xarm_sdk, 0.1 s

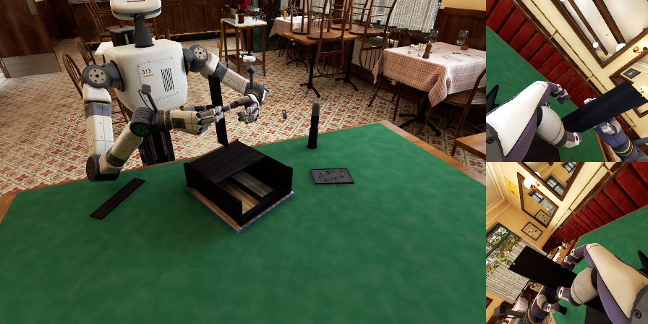R 561 -17 1090, -1 100 0, 100 1 0, 36, tips 13 22 124, 24 71 125, 7 74 125, -10 43 56, -22 42 51. L 560 57 1054, 3 -100 -5, -100 -3 -1, 69, tips 15 -5 124, 24 -89 126, 6 -89 125, -10 -40 66, -21 -40 59. Base. Camera 1276 -469 1441, -66 51 -55, 63 77 -4
right.set_servo_cartesian([561.1, -16.7, 1090.1, 18.0, -89.8, -107.6])
right.set_gripper_position(317)
right.move_thumb(12.6, 21.6, 124.0)
right.move_index(24.1, 70.6, 125.1)
right.move_middle(7.3, 74.2, 125.3)
right.move_ring(-9.9, 42.8, 56.3)
right.move_little(-22.1, 42.1, 51.1)
left.set_servo_cartesian([560.4, 57.5, 1053.8, -166.8, -86.8, -101.4])
left.set_gripper_position(611)
left.move_thumb(15.1, -4.8, 124.4)
left.move_index(23.8, -88.6, 125.6)
left.move_middle(6.2, -88.9, 125.5)
left.move_ring(-9.9, -40.0, 65.8)
left.move_little(-21.5, -39.6, 59.1)
base.move(0.0, 0.0, 0.0)

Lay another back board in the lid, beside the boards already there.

right.set_servo_cartesian([560.9, -16.7, 1090.2, 15.6, -89.8, -105.2])
right.set_gripper_position(188)
right.move_thumb(17.3, 49.0, 115.3)
right.move_index(22.5, 58.8, 122.0)
right.move_middle(6.2, 58.9, 120.1)
right.move_ring(-10.0, 42.9, 56.1)
right.move_little(-21.9, 42.2, 51.1)
left.set_servo_cartesian([560.6, 30.3, 1053.6, -99.2, -89.8, -169.1])
left.set_gripper_position(615)
left.move_thumb(15.2, -4.5, 124.4)
left.move_index(23.8, -88.8, 125.6)
left.move_middle(6.2, -89.1, 125.5)
left.move_ring(-9.9, -40.6, 65.7)
left.move_little(-21.1, -39.7, 58.4)
